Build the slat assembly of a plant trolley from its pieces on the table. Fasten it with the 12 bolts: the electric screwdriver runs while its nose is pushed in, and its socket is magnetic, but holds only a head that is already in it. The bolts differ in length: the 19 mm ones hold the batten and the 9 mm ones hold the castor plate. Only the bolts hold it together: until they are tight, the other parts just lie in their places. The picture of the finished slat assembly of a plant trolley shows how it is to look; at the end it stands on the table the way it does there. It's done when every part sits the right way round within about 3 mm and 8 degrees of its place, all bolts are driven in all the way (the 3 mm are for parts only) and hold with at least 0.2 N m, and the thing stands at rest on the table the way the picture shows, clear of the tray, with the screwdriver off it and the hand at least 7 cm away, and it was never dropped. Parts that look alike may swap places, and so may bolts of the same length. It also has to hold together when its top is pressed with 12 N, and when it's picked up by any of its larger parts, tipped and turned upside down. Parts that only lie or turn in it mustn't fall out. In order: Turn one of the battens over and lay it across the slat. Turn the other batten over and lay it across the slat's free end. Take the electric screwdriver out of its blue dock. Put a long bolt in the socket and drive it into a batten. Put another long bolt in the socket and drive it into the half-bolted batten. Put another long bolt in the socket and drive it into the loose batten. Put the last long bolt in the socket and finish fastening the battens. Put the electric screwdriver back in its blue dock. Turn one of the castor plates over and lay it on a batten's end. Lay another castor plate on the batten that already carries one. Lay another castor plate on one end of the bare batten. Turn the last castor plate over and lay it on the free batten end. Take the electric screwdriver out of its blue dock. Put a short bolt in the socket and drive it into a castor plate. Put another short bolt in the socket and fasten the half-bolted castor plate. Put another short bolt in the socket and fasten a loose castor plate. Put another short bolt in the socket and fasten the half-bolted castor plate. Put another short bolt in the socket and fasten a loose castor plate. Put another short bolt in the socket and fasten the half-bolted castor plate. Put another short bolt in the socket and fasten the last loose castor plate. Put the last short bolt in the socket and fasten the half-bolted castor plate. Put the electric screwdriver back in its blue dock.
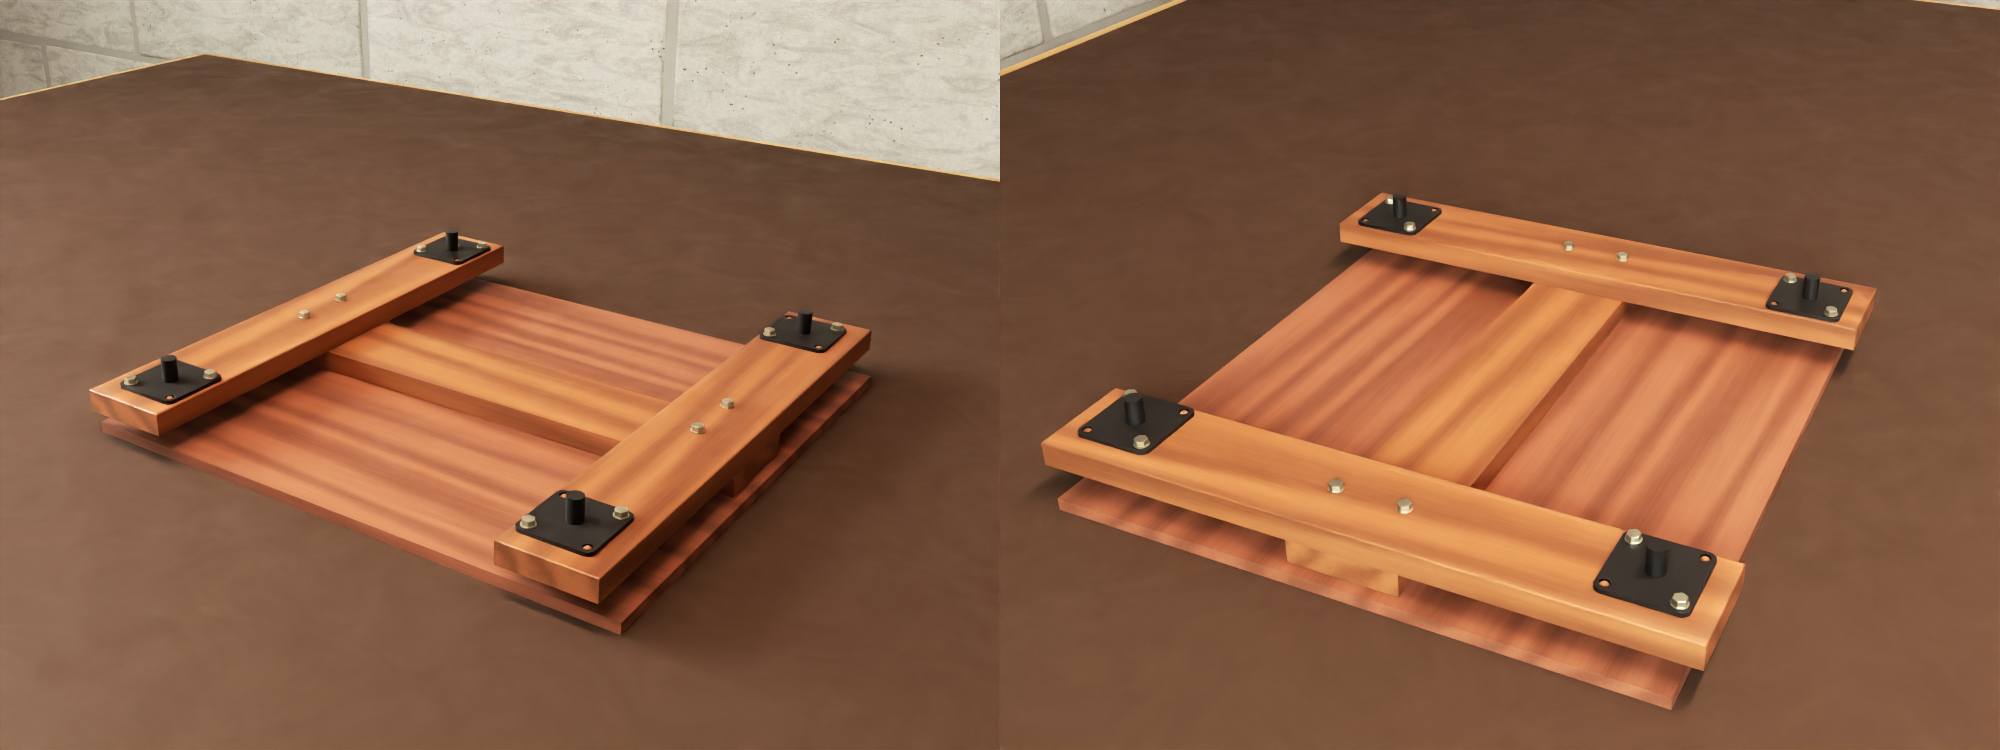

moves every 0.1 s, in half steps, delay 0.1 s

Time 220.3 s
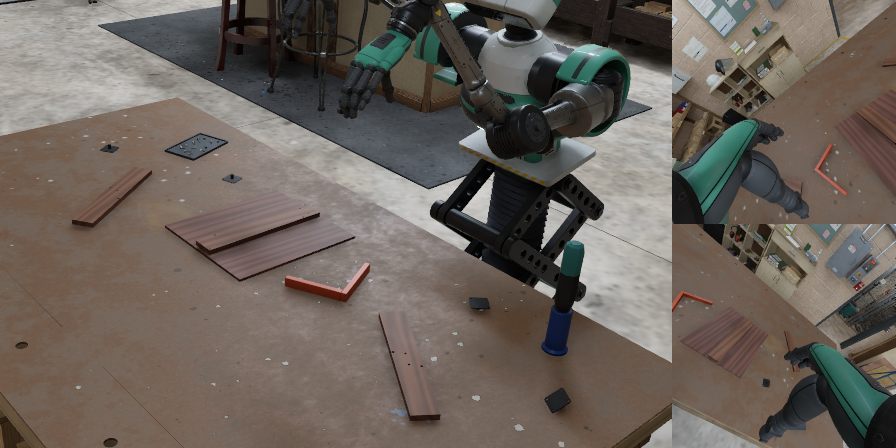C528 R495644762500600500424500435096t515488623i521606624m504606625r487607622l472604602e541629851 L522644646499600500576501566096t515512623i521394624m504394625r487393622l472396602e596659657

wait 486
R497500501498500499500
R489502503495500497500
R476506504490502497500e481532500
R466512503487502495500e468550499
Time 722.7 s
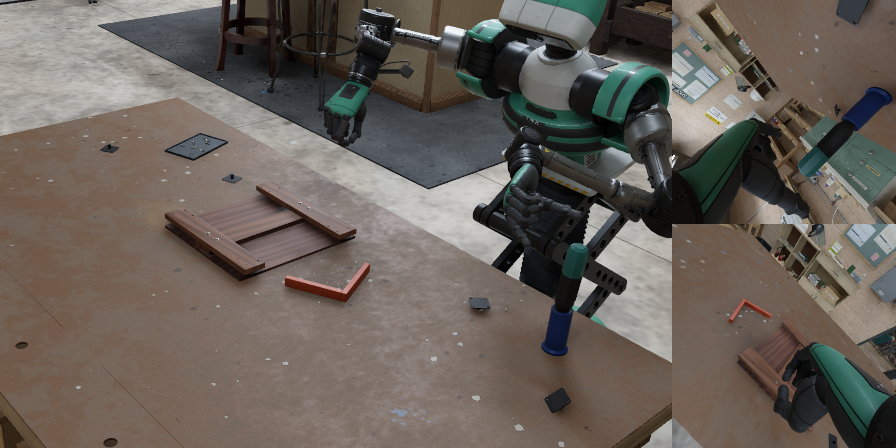C528 R517694714501600499442500418000t518536606i519558608m506543574r490540566l479539559e534657819 L604683604553513416583475549072t516512623i516394624m506456578r490460569l479462566e677693651

Lm500500497l500499497
hold
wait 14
Lt499494501i499505501
L496506502507502504500t499489502i499512502
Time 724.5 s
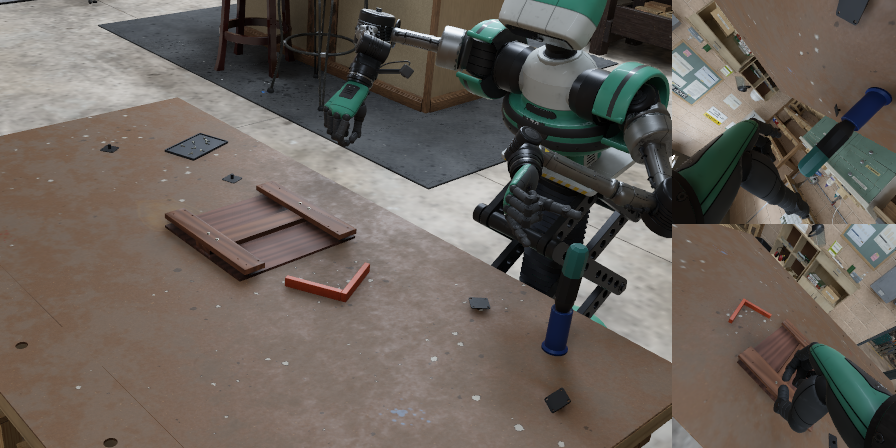C528 R517694714501600499442500418000t518536606i519558608m506543574r490540566l479539559e534657819 L604683604553513416583475549072t516513623i516394624m506456574r490460566l478461560e677693651

L491518507518504509500t500485501i500516498
L484530511531506514500t500488497i500513494e496504500
L479538515541508517500t500490492i500511487
L476538516544510520500t500489485i501511485
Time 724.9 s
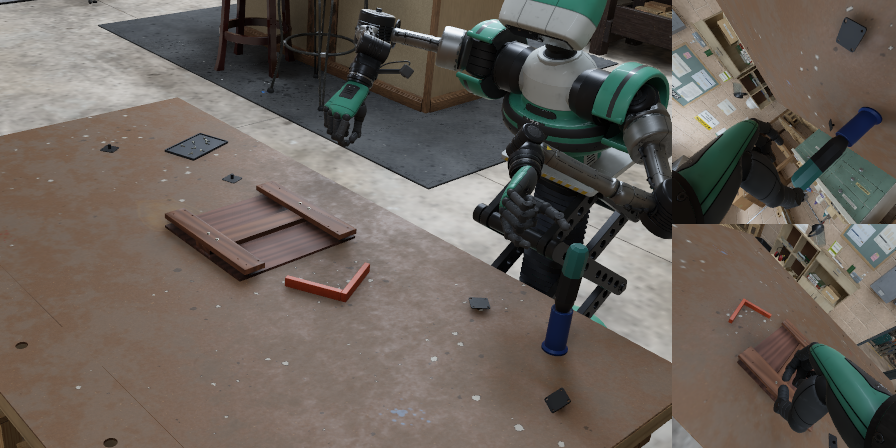C528 R517694714502600500442500418000t518536606i519558608m506543574r490540566l479539559e534658819 L602688605549530418587474542045t515495623i515414621m506456574r490460566l478461560e677694651

L476540516546510521500t501490485i502510489
L476542516547510523500t501492490i501503495
L476546513548510524500i500502499
L476548513548510522500t500497499
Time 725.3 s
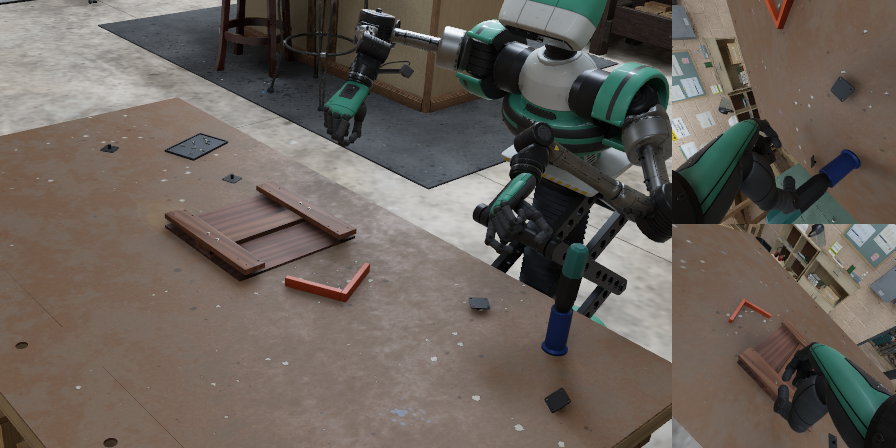C528 R517694714501600499442500418000t518536606i519558608m506543574r490540566l479539559e533658819 L597697609538558428593476529029t516484608i517424607m506456574r490460566l478461560e676697653

L477548514548510522500t500497499i500503499
L478548513548510522500t501494499i501505499m500500497r500500498l501500498
L477546512547510523500t500500499i500500501m500500499r500500499l501500500
L477550512547510523500t500501500i500498501m500500501r500499500
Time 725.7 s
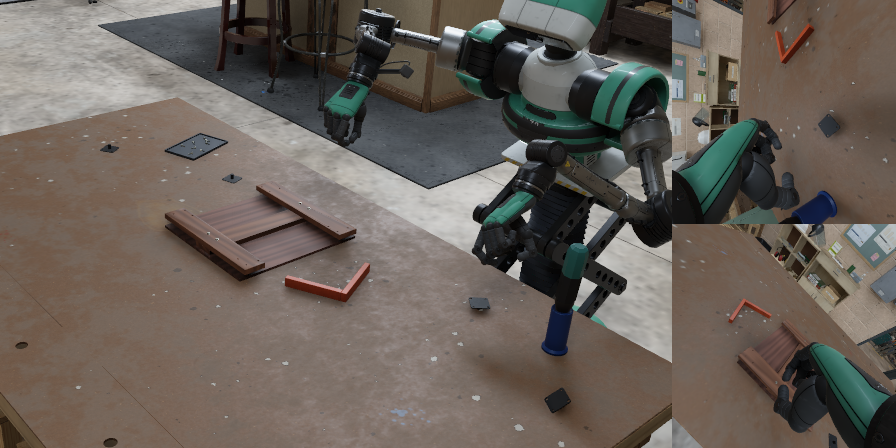C528 R517694714501600499442500418000t518536606i519558608m506543574r490540566l479539559e533658819 L590710613520587455598485513021t517478606i517428607m506456573r490460565l479461559e675701655

L478554510548510522500r500500501l500500501
L480552509543510519500
L487548506536508517500
L494544506523504512500
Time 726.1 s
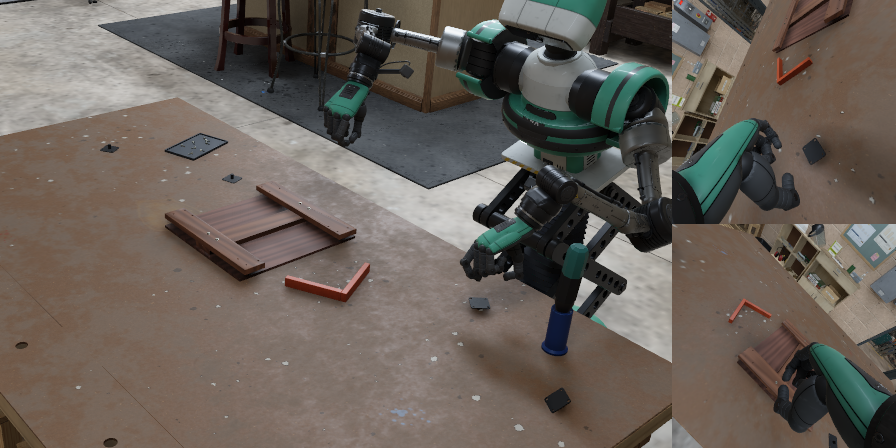C528 R517694714501600499442500418000t518536606i519558608m506543574r490540566l479539559e533658819 L585721616503599484600497503025t516480606i517425608m506456574r490460566l479461560e674706658

L499538502
L500524500
L500510500
hold
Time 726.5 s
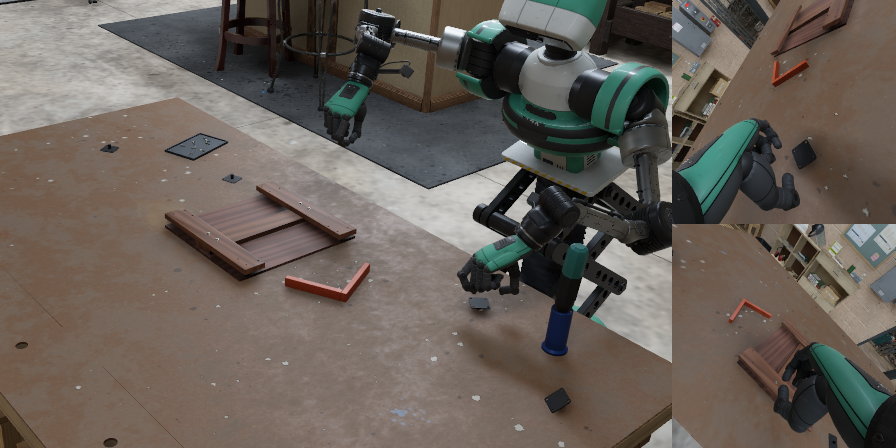C528 R517694714501600499442500418000t518536606i519558608m506543574r490540566l479539559e533658819 L584728616500600491600501502025t516480606i517425608m506456574r490460566l479461560e674709660

hold
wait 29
L501506505
L504516516
L505526522
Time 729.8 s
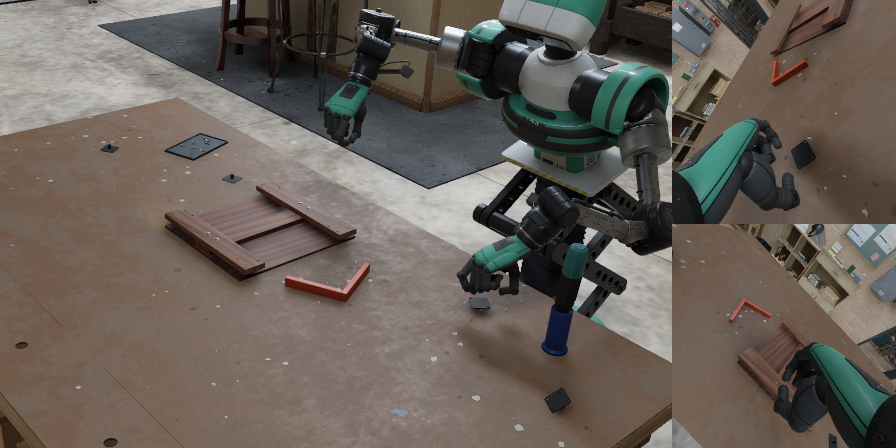C528 R517694714501600499442500418000t518536606i519558608m506543574r490540566l479539559e533658819 L585728617500600491600500502025t516480606i517425608m506456574r490460566l479461560e675710660

L505528519
L502524513
L501520505
L499516502
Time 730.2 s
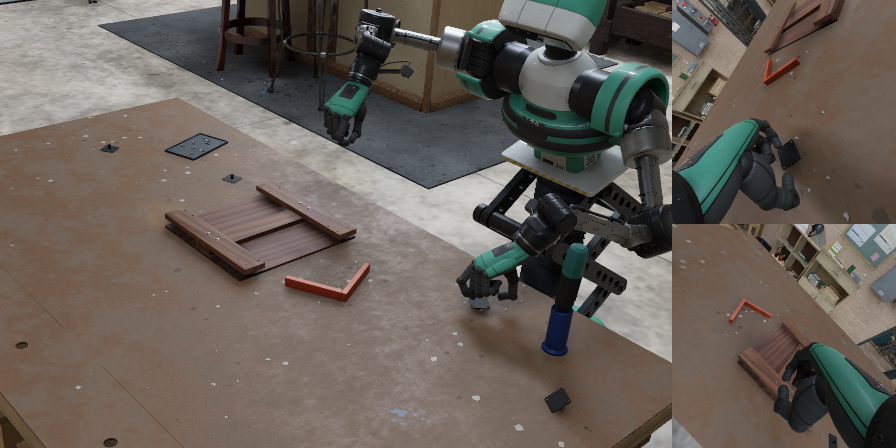C528 R517694714502600499442500418000t518536606i519558608m506543574r490540566l479539559e533658819 L585734620500600491600500502025t516480606i517425608m506456574r490460566l479461560e678713662

L497510501
L496504500
L497504501
L497502501
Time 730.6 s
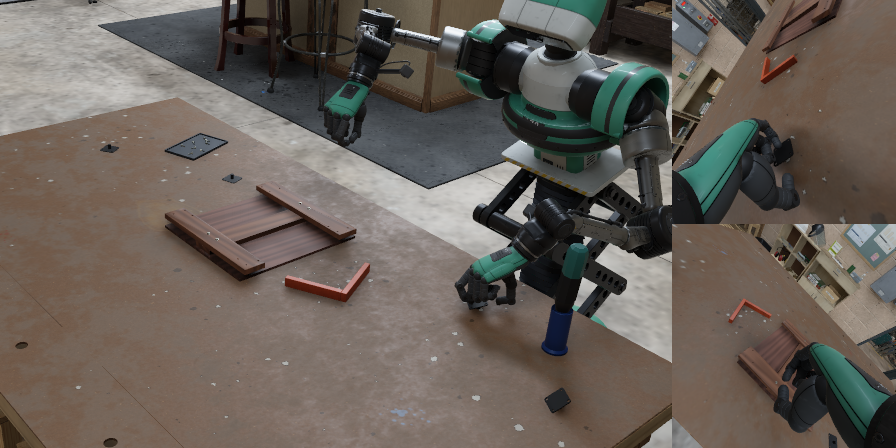C528 R517694714501600499442500418000t518536606i519558608m506543574r490540566l479539559e533658819 L585736621500600491600500502025t516480606i517425608m506456574r490460566l479461560e678713663

L496502500
L496494500
L499480502
L500470500t500499500i500502499
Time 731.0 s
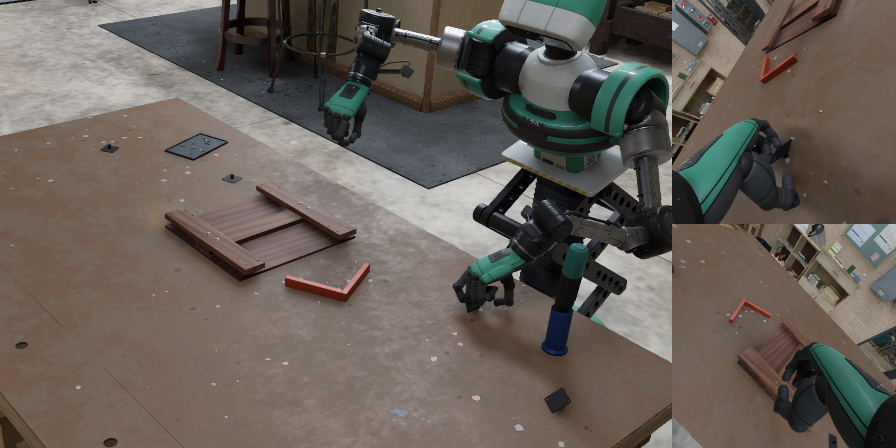C528 R517694714501600499442500418000t518536606i519558608m506543574r490540566l479539559e533658819 L584737621500600491600500502025t516480606i517425608m506456574r490460566l479461560e677713663

L498466496t500496500i500504499m500500498r500499498l500500498
L495472490t500490498i501510497m500500497r500500497l500500497
L492482486t502482494i503517493m500500497r500500497
L490490482t502482494i503517493m500500497r500500497l501499497
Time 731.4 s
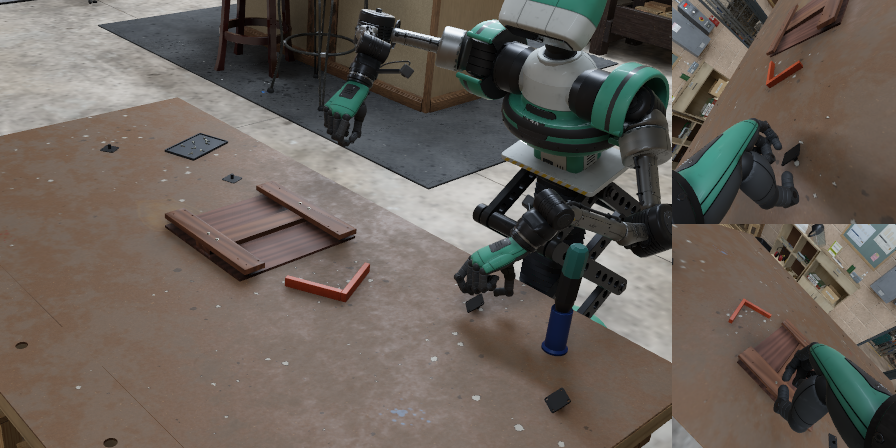C528 R517694714501600499442500418000t518536606i519558608m506543574r490540566l479539559e533658819 L583730620500600491600500502018t516476606i517430606m506456573r490460564l479461558e675711661

L491492483t502483494i502515494m500500497r500500497
L494494487t500510504i498490507m500500502r500500502l500501503
Lt499514505i497487507m500500502r500499504l500501504
Lt499514505i498488506m500500502
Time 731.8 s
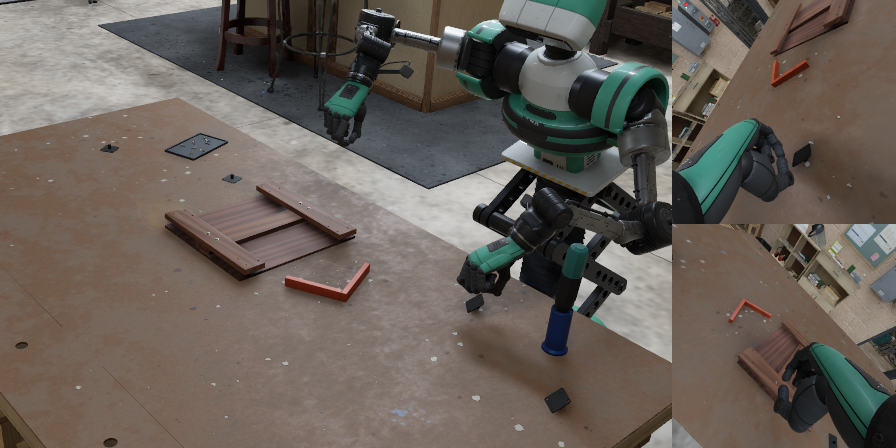C528 R517694714501600500442500418000t518536606i519558608m506543574r490540566l479539559e533658819 L582729616500600491600500502000t518460601i519445602m506456570r490460562l479460556e672709660

Lm500500502r500500502
Lt500502501m500500503
hold
hold
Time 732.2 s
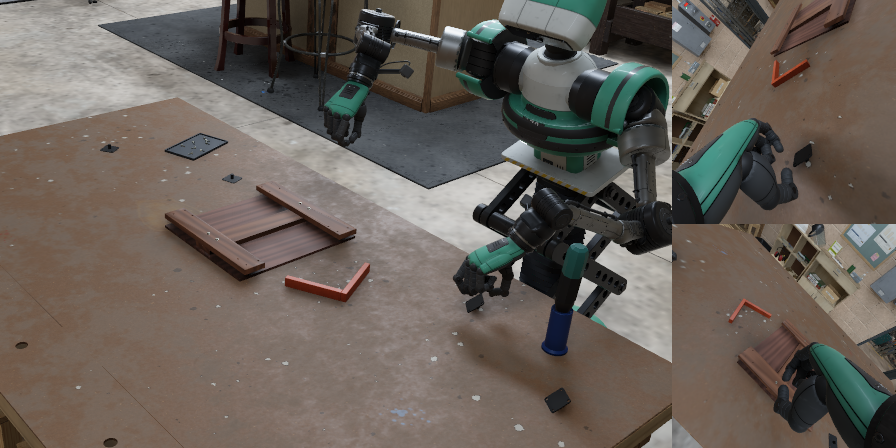C528 R517694714501600499442500418000t518536606i519558608m506543574r490540566l479539559e533658819 L582729616500600491600500502014t517474606i517433608m506457573r490460566l479461559e672709660

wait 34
L499502506500502500500
L498508515500504500500
L498516522500504500500
L499522521500504500500
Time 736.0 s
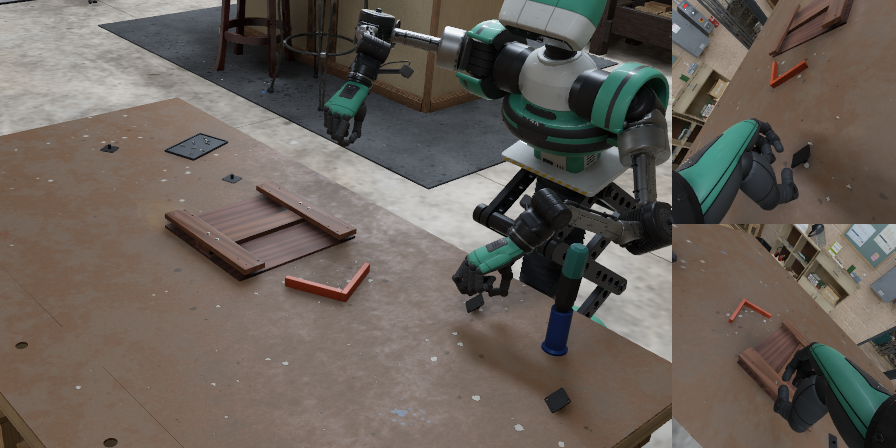C528 R517694714501600499442500418000t518536606i519558608m506543574r490540566l479539559e533658819 L581730618500600491600500501014t517474606i517433608m506456574r490460566l479461559e672710660

L500524512
L501524503
L499520502
L495514501
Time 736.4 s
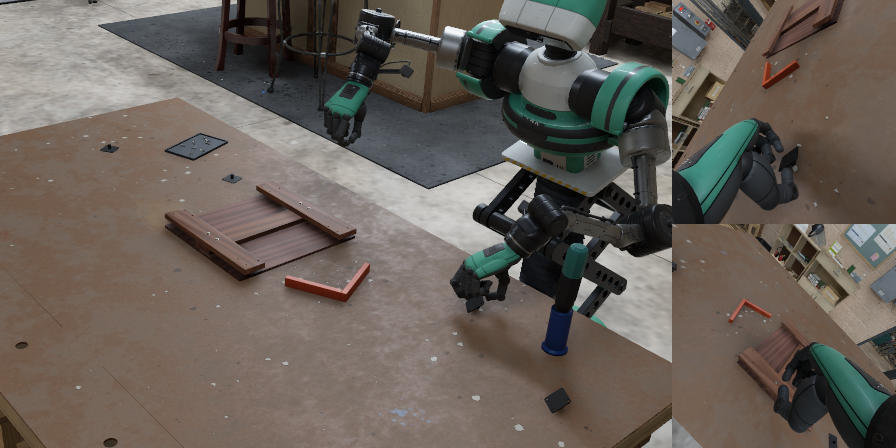C528 R517694714501600499442500418000t518536606i519558608m506543574r490540566l479539559e533658819 L581734620500600491600500499014t517474606i517433608m506456574r490460566l479461559e673712662

L493506500
hold
hold
Li500501500
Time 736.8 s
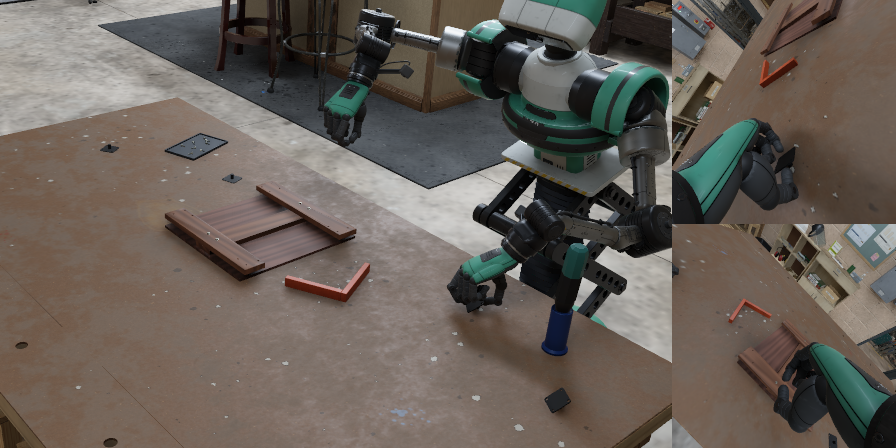C528 R517694714501600499442500418000t518536606i519558608m506543574r490540566l479539559e533658819 L580737620500600491600500499014t517474606i517433608m506456574r490460566l479461559e673713662

Lt500499500
Lt500496499i500504498m500500499r500500499l500500499
Lt500493498i501507497m500500497r500500497l500500497
Lt501490497i502509496l501500497
Lm500500497r500500497
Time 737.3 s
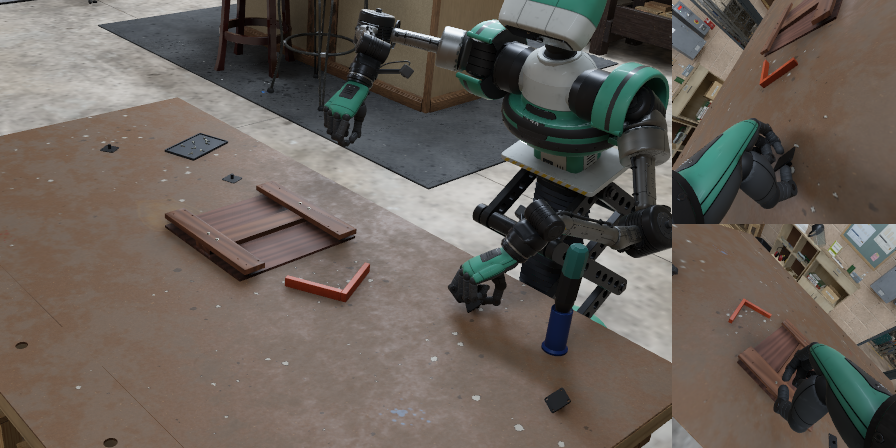C528 R517694714501600499442500418000t518536606i519558608m506543574r490540566l479539559e533658819 L580736620500600491600500499007t517469605i518438606m506457572r490460564l479461558e673713662

Lt501494498i501505499m500500497r500500497l501499498
L497496501t500498500i500502501m500500497l500500498
L495492501t500498499i500502500m500500497r500500497l500500498
L493488500t500497499i500505499m500500497l500500498
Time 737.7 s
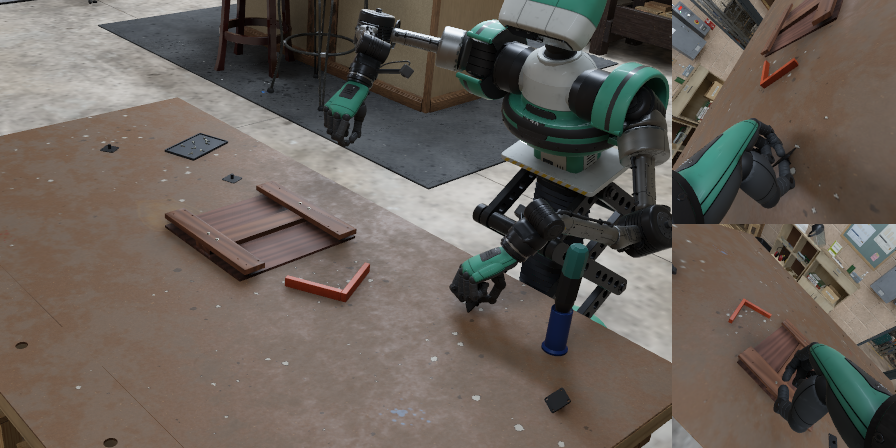C528 R517694714501600499442500418000t518536606i519558608m506543574r490540566l479539559e533658819 L580736620499600491600500499000t518463604i519443605m506456569r491460561l479461555e673713662

L491486499t500497500i500504500m500500497r499500497l500499498
L489486498m500500497l500499498
L488488500t500498500m500500497r500499498l500499498
L489490503t500496499i500503499m500499498
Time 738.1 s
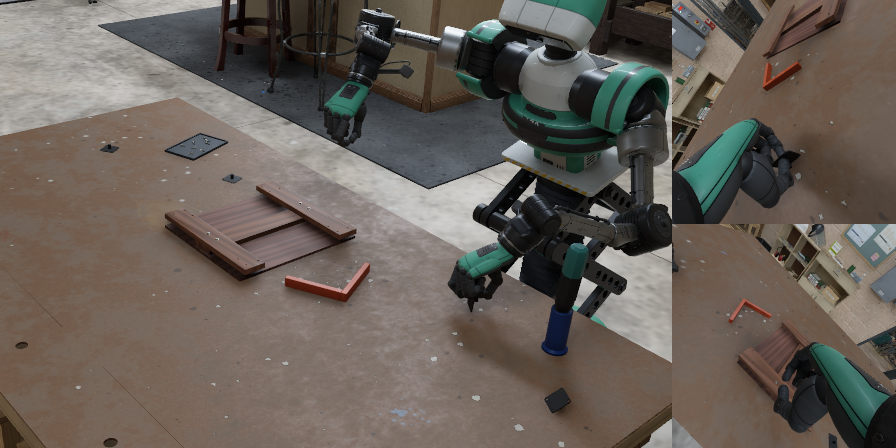C528 R517694714501600500442500418000t518536606i519558608m506543574r490540566l479539559e533658819 L578733620500600491600500499000t518461604i519446606m507456565r490460558l478460552e670711661

L489492503t500498499i500502499r500499499l500499499
Lt500498500i500502500m500499499r499499499
L497498501t500499500m500499500r499498500
Lt500500501i500501500m500500502r500499501l500500501
